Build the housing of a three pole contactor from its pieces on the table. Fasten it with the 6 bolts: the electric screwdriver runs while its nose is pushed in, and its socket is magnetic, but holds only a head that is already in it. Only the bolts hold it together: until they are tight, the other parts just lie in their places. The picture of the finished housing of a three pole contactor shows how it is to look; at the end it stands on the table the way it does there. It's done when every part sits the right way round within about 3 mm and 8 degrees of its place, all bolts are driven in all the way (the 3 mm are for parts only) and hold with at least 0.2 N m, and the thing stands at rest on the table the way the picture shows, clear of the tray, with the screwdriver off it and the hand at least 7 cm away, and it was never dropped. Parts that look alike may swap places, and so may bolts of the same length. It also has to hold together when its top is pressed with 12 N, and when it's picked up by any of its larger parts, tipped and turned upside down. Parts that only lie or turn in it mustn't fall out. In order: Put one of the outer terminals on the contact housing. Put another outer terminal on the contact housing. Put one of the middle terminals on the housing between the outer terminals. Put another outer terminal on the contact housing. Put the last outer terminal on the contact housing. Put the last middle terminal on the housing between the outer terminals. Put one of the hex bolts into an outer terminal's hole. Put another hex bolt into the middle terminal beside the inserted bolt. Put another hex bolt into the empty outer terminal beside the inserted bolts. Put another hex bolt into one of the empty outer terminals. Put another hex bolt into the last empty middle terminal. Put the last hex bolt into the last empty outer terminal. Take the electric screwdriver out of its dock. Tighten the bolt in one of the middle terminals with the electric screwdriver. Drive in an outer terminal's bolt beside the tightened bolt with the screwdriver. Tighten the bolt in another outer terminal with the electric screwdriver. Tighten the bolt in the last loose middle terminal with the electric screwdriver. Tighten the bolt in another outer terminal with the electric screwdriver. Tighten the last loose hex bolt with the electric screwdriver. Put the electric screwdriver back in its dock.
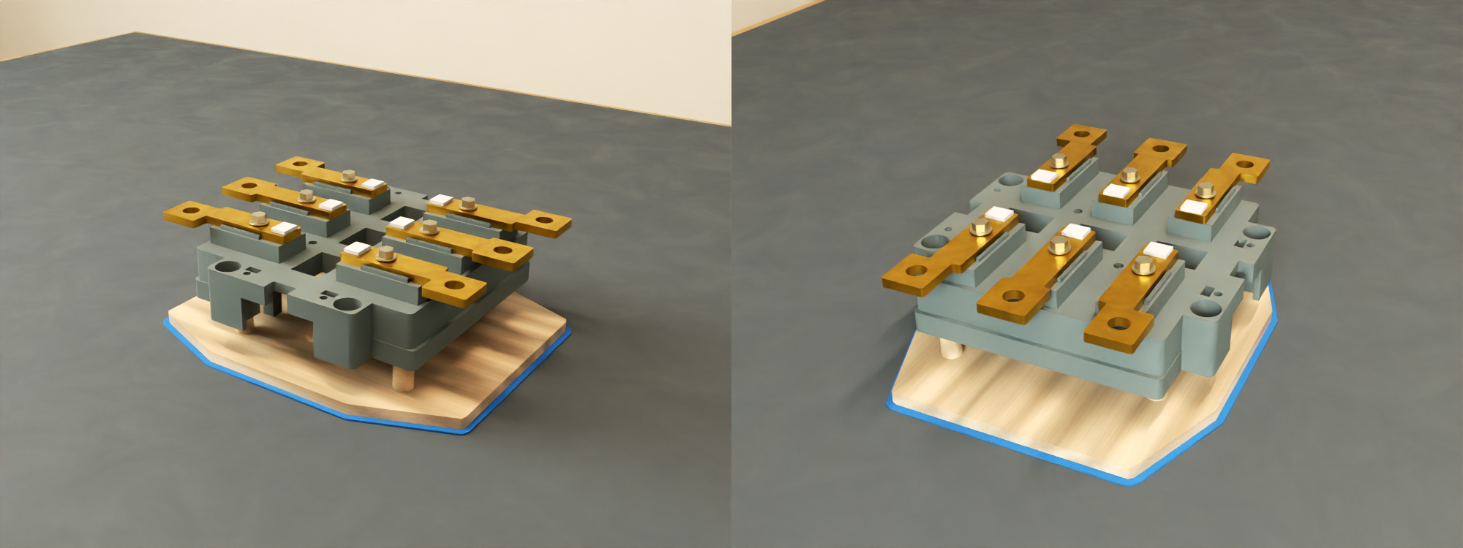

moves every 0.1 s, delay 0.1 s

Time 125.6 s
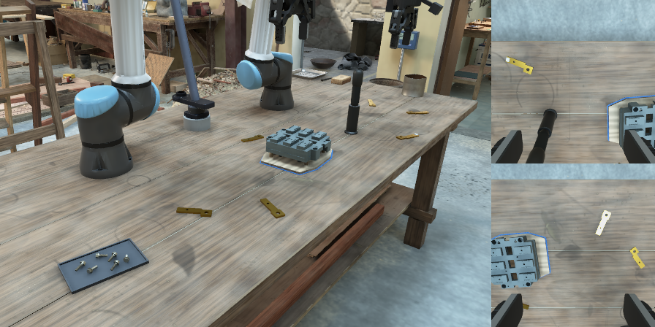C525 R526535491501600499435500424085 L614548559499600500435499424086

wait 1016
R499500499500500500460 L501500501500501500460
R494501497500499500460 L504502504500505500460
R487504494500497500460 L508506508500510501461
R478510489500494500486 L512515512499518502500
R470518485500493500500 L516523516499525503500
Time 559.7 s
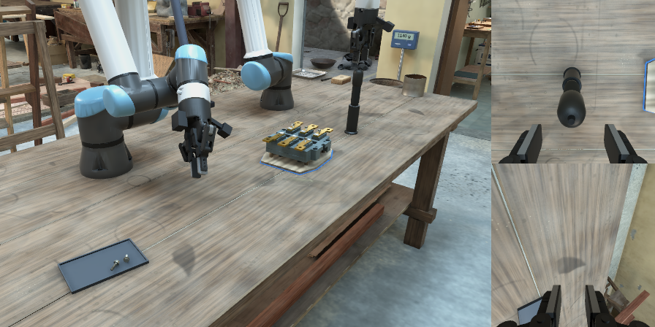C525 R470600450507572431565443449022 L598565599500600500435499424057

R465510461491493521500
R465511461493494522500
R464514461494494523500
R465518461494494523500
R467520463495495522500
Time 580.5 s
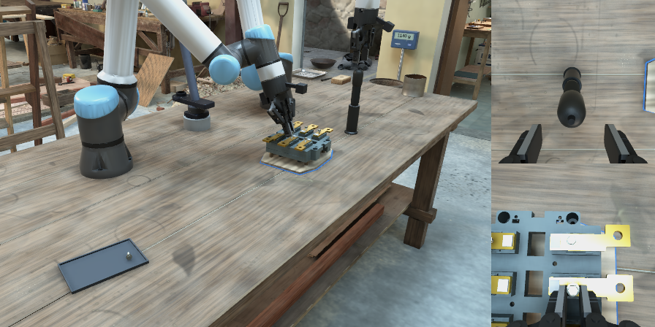C525 R533606537533592479443502418011 L598565599500600500435499424057

R500500499
R500500499501500500500
R501501499
R501501500
R500501501
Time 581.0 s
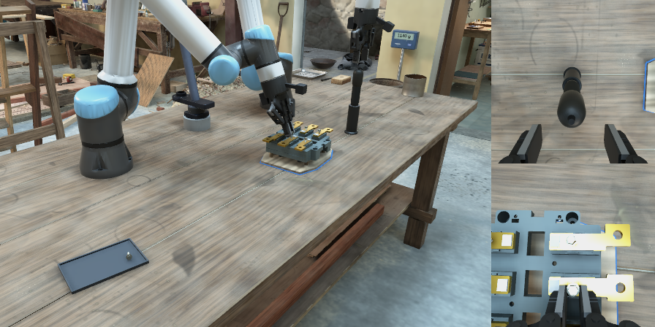C525 R533606536533592480443503418011 L598565599500600500435499424057

R499501501
R499503501
R500503500
R500503500
hold
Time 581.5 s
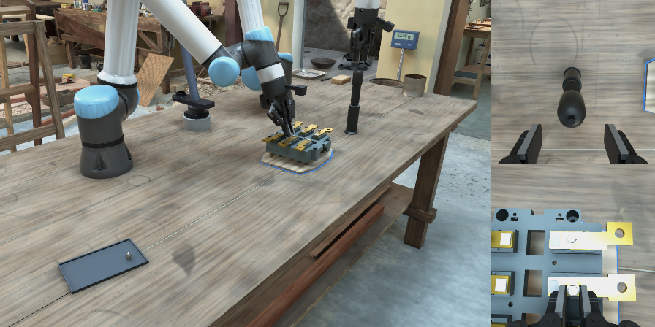C525 R533607537533592480443502418011 L598565599500600500435499424057

R500501500
R500501500
hold
hold
R500500500
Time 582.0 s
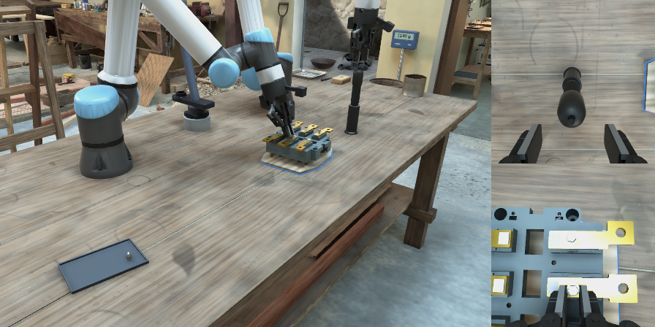C525 R533608537533592480443503418011 L598565599500600500435499424057

hold
R501501500
hold
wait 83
R500500500500500500514
R500500500500500500509
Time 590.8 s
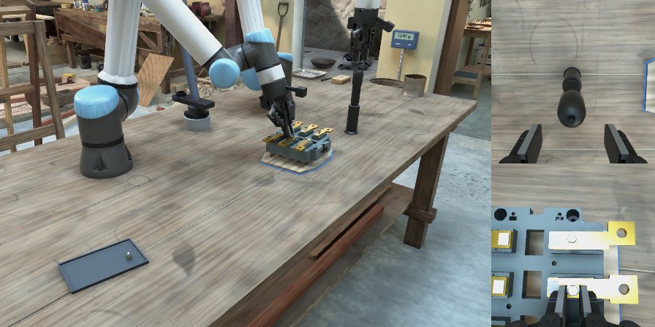C525 R533608537533592480443503418011 L598565599500600500435499424057

hold
hold
hold
R500499500
R500498500
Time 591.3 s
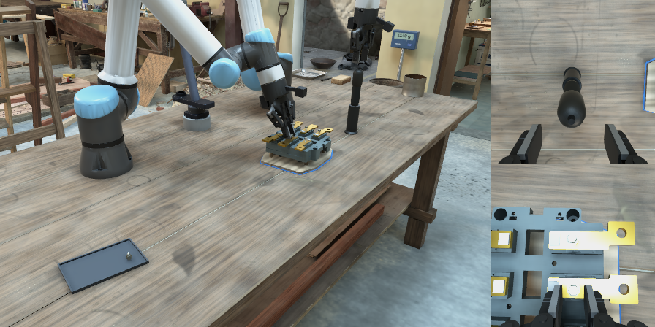C525 R533608537533592480443503418020 L598565599500600500435499424057

R500494499
R499489498500500501505
R495485492500501503500
R489483484500503505500
R482485474500504508497
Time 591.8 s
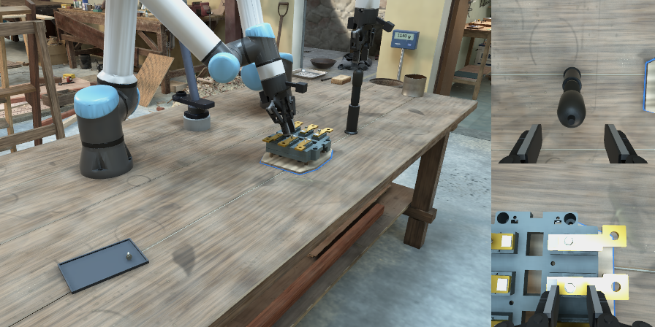C525 R532604535531593480442501418025 L598565598500600500435499424057

R477489465500505512500
R474493459501506514500
R471495457501507514500
R469496456502507514500
R469496455503507514500
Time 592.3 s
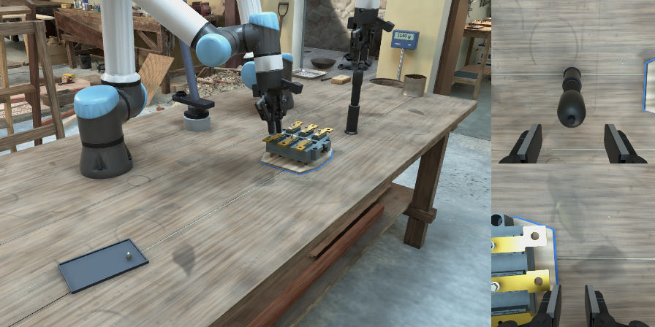C525 R518598515508598480435490425022 L598565599499600500435499424057

R470497456504506514500
R469498455505506514500
R470500456506507514500
R471501455506507514500
R472501457507506513500
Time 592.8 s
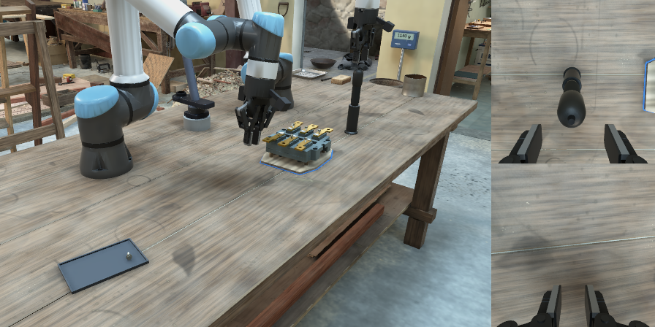C525 R503597493485598489430482431022 L598565599500600500435499424057

R471501458508506512500
R470503457509507512500
R471503458509507511500
R471503458510507510500
R471503459510506509500
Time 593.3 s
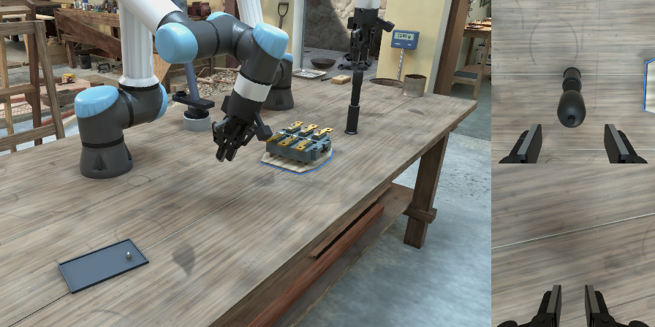C525 R485598469464593510426478436022 L598565599500600500435499424057

R471505459511506509500
R471507459512507509500
R472508459512507508500
R471508457513507506500
R471508457513507505500
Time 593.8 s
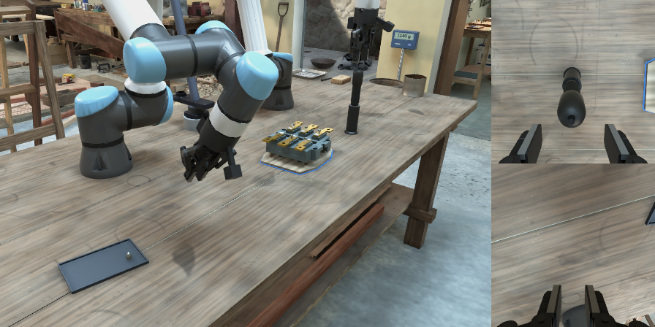C525 R471601449455583532422480441022 L598565599500600500435499424057

R472510457514507505500
R473513458514507504500
R474516460514508503500
R475518461514508503500
R476520461515508502500
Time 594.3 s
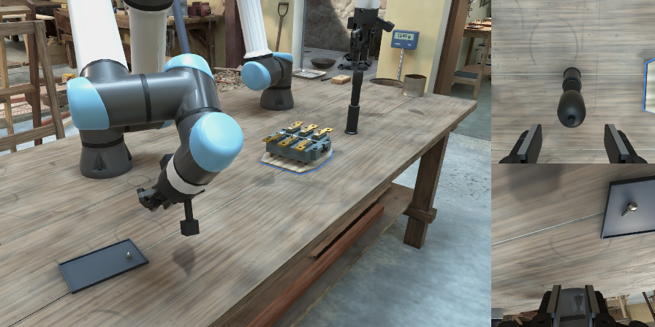C525 R454607425457567560414491449022 L598565599500600499435499424057

R479520467513507501500
R483520474511506500500
R489516483508504500500
R495510491504503500500
R499504496502501500500
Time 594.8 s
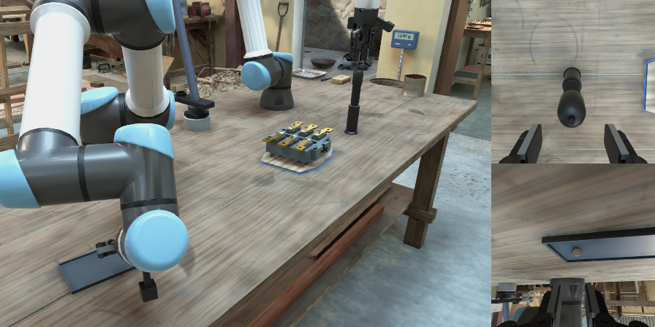C525 R445616411464554576409500458022 L598565599500600500435499424057

hold
R500500500
R500499500
hold
hold
hold
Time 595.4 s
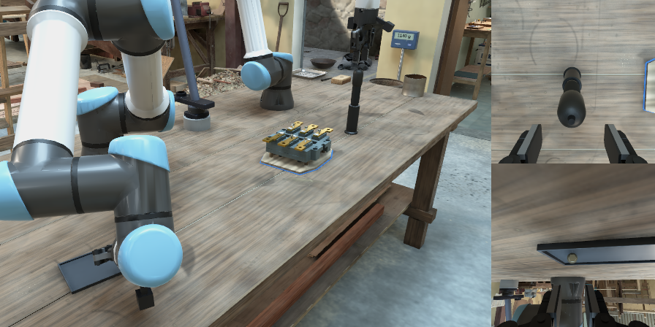C525 R444617410465552578409500459022 L598565599500600500435499424057

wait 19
R500501500500500500494
R499504503500502500500
R497508506500503500500
R496512509500505500500
R495515510500505500500
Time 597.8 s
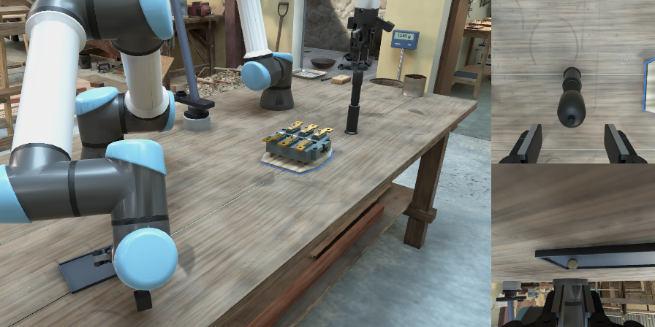C525 R443620412468552579407500462016 L598565599500600500435499424057

R496514508499504500500
R498510505
R499506503
R500503501500500500500
hold
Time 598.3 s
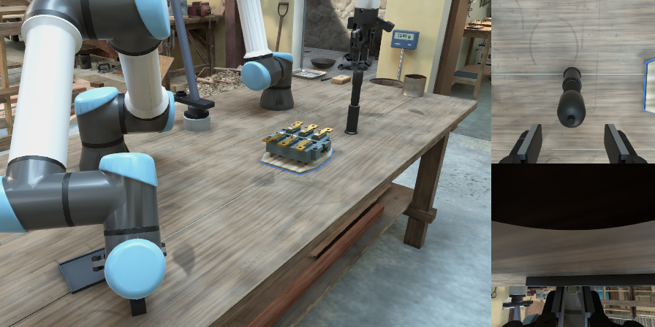C525 R442625415471552580406500466016 L598565598500600500435499424057

R500500500
R500500500500500500491
hold
hold
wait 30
R500498500
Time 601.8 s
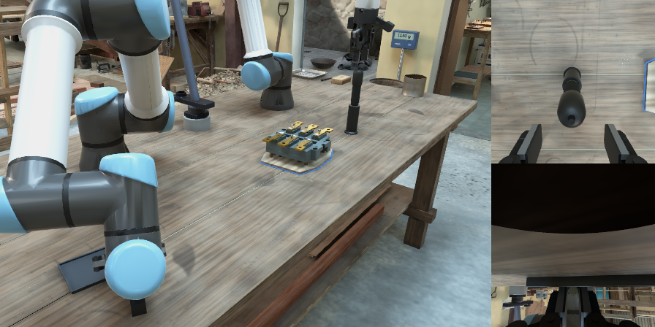C525 R442625415471552580406500466011 L598565599500600500435499424057

R500495500
R502489503498499500500
R505481508496497500500
R509473516493495501500
R513469525490493501500
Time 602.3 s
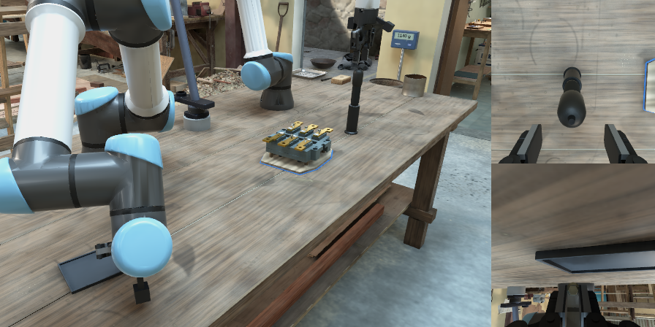C525 R445618418468557576407497462011 L598565599500600500435499424057

R518469532487491500500
R522473536486490500500
R524478539486491499500
R525483540486491498500
R525487540487491497500
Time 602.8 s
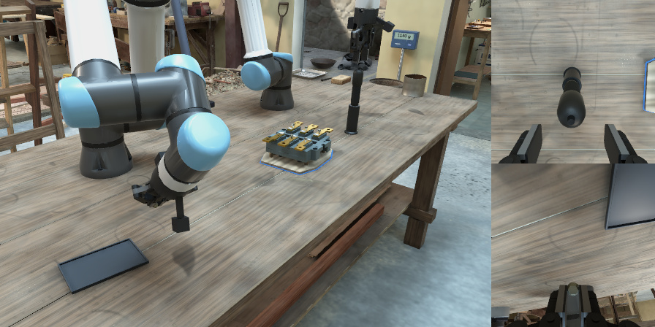C525 R455605435458571556414488450011 L598565598500600500435500424057

R526488542487491496500
R524489542487492495500
R524490543487492494500
R524492542488492494500
R526493543488492493500
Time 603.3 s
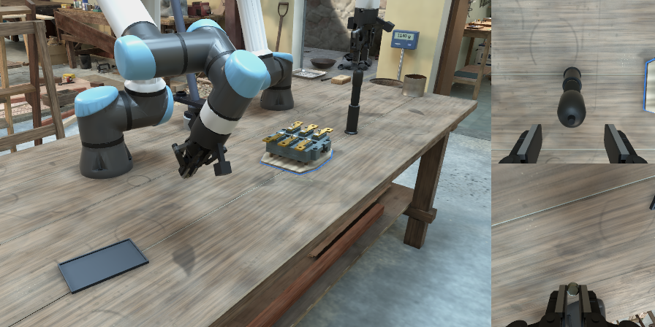C525 R470599460456586526423479440011 L598565599499600500435499424057

R527493544488492492500
R526494544490493491500
R526495544490493490500
R527497543491493490500
R527497543492492489500
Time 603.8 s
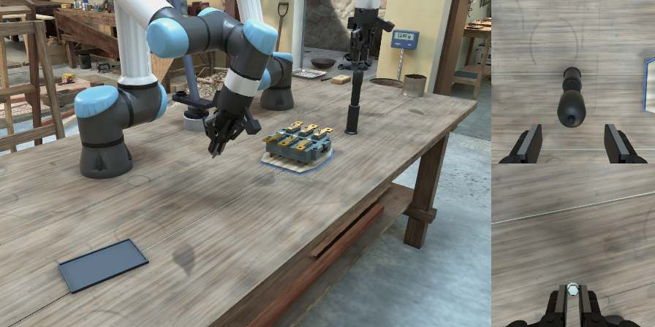C525 R484596482467594504428477434011 L598565599500600500435499424057

R527497543492492489500
R528497544493493488500
R528499544494493488500
R528501545495493487500
R528502544496493487500
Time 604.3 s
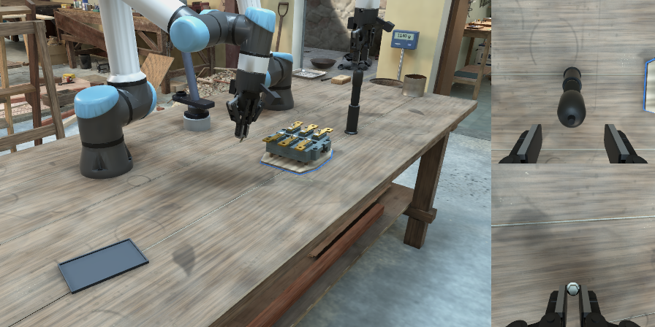C525 R499595505487598486434481428011 L598565599500600500435499424057

R528502543497493486500
R526502542497493486500
R527503543498492486500
R527505542499492486500
R526508540500493487500
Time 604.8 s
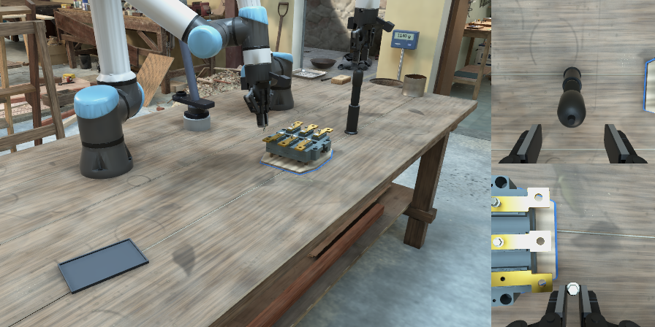C525 R514596529513597480441491420011 L598565599500600500435500424057

R523511535500494488500
R517513526501495491500
R510515515501497495500
R505513506501499497500
R503509501
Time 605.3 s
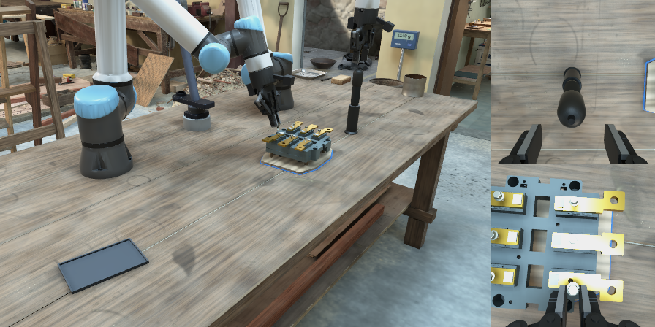C525 R523602543530594481447500415011 L598565599500600500435499424057

hold
R500502499
hold
hold
hold
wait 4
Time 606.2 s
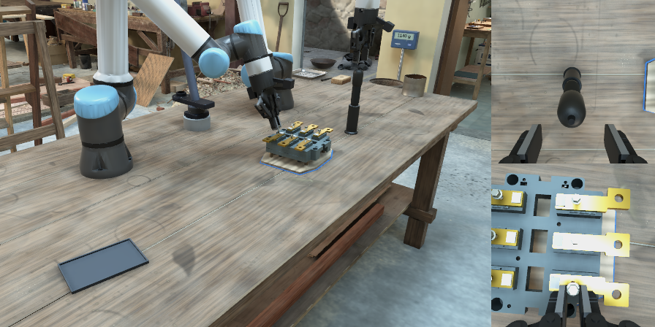C525 R524604543531593481447501415011 L598565599500600500435499424057

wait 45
R500502500
R500504500500500501500
R500504500
R500503500
R500502500
R500502500
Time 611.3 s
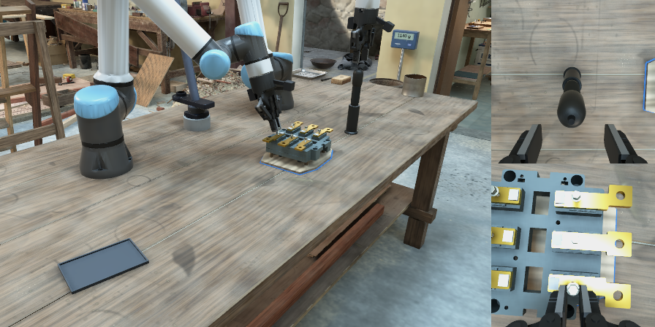C525 R524605543530594481447500415011 L598565599500600500435499424057

hold
hold
hold
R499500500
hold
R500500499
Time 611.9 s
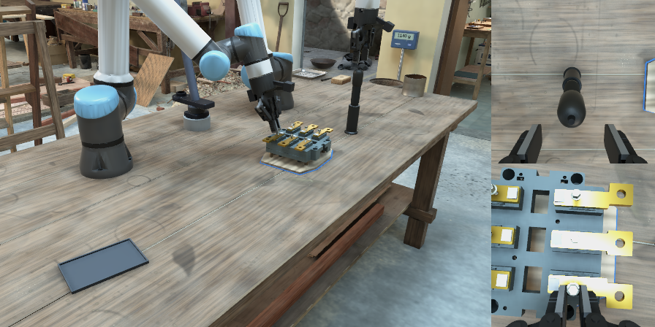C525 R523606543530594481447500415011 L598565599500600500435499424057

R501501499
R501501500
hold
R500501501
R500502501
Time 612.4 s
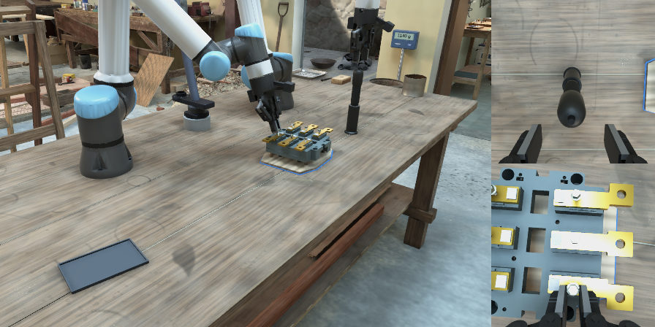C525 R524606543530594481447500415011 L598565599500600500435499424057

R500503500
R500503500
hold
R500501501
R500501500
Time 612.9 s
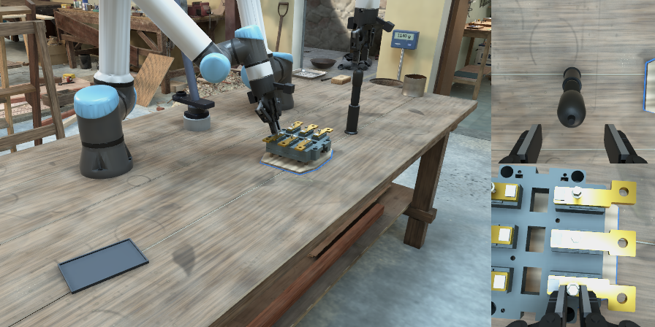C525 R524607544530594481447500415011 L598565599500600500435499424057

R501501500
R501501500
R500501500
hold
hold
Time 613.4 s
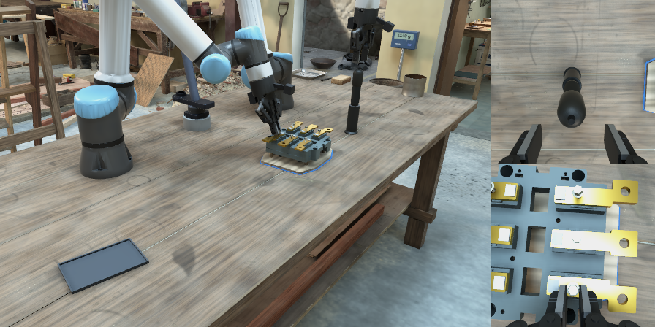C525 R524608543530594481447500415011 L598565599500600500435499424057

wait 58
R500501500500500500514 L500501500
R500501500500500500509 L500506501
L500512501
R499498500 L500521501
R499497500 L500529502500500499500
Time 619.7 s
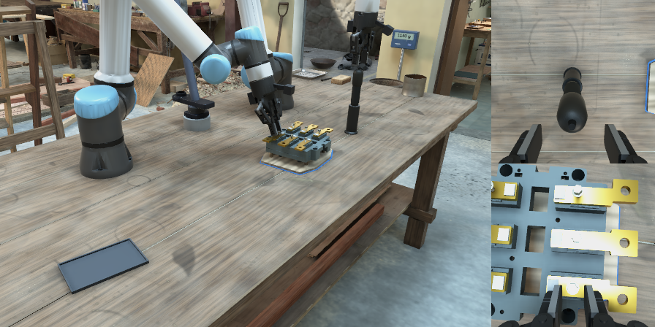C525 R524608543530594481447500415020 L598568599499600500435499424057

R499490500 L500530502
R498481500501500501500 L500526501
R490471499501500503500 L500520500
R481467496501500505500 L500513500
R470467493502500507500
